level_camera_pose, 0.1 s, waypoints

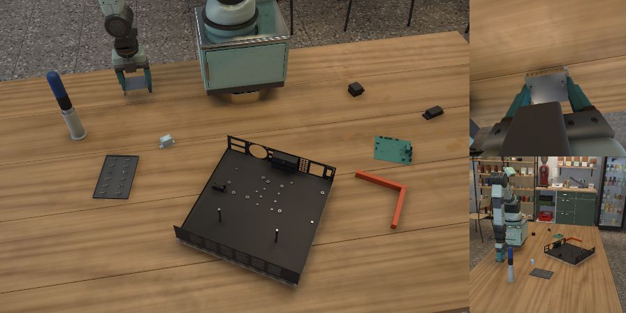R -328 828 1005, 1 100 0, -99 1 -16, 70. Camera 892, -2 76 64, 100 2 0
R418707501501600500401501484070

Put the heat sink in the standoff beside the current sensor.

R421706483501600500416500446063
